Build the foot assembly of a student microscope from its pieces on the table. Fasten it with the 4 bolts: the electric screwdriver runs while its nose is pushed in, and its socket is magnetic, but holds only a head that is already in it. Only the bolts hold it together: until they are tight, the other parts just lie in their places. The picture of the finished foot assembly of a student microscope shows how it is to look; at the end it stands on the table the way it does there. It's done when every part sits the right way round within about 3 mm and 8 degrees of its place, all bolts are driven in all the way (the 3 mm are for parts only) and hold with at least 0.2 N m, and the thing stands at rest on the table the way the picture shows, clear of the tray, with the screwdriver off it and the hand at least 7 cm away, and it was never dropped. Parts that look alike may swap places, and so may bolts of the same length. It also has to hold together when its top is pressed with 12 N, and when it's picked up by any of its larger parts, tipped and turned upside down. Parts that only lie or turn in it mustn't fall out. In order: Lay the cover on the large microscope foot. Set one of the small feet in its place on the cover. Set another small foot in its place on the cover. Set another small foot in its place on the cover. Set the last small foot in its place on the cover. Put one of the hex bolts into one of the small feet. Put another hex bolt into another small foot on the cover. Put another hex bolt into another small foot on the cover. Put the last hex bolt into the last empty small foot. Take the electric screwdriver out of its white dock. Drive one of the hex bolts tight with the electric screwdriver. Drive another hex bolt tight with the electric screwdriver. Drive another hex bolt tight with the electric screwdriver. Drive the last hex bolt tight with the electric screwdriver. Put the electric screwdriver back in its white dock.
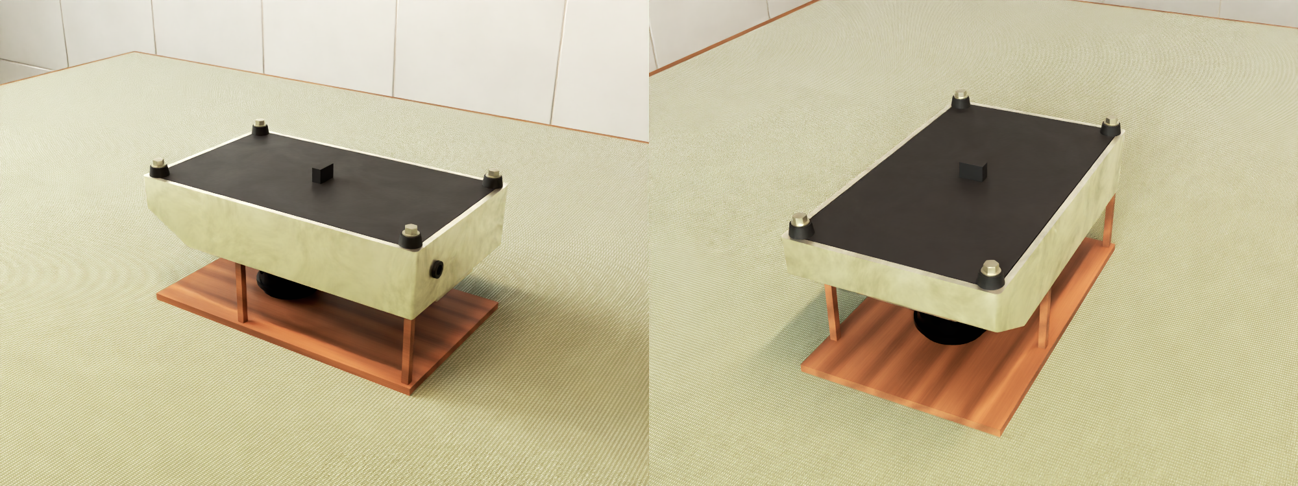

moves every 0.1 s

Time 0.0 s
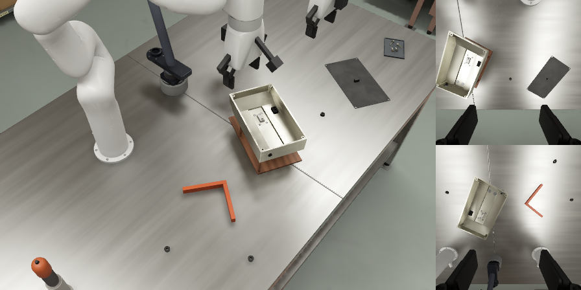C552 R514682444500600500434500425089e408628450 L573688501500600500566500575089e528630598

hold
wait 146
R498502497 L502502501
R496504494500500500495 L506505503500500500493
R491510485500502500500 L513510508500498500500
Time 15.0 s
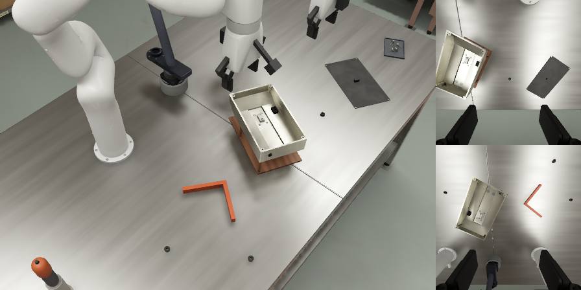C552 R513683442500600500434500425089e407628450 L574689502500600500566500575089e528631598

R486516478500504500482 L519515512500497500477
R481524468500509500500 L525522514500493500500
R478527464500513500474 L529528515500489500470
R477531461500519500500 L530532516500485500500
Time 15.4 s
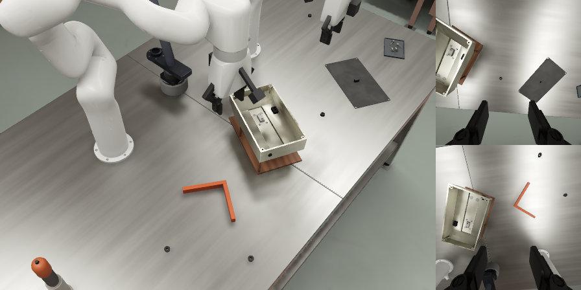C552 R505693428500600500423500436060e401629450 L585699508499600501556500583056e528630598

R477531462500523499478 L529532516499482500473
R476533461500526500500 L528532518500481499500
R476533461500527500481 L528532519500481499485
R476534463500526500500 L528531517499481499500
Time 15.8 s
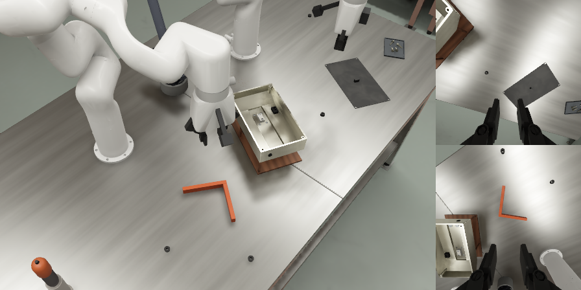C552 R495707412500600501405500469032e397630451 L597713515500600500532500595028e528629594

R475534462499526500500 L528534517500481500500
R476535462499527500500 L528534516500481500500
R477535462499527500500 L529534517500481499500
R477535463499526499500 L529532517499481499500
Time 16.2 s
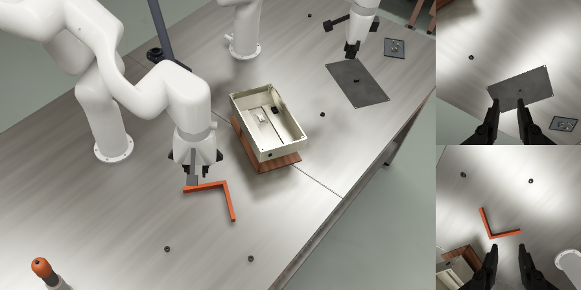C552 R485722396500600500400500508032e399629452 L609727522500600500505500600028e531628585

R476537462500527500500 L529535517500481499500
R476539462500527500500 L529536517500481499500
R478538463499526500500 L528537515500482499500
R477538464499525500500 L527538515499485499500
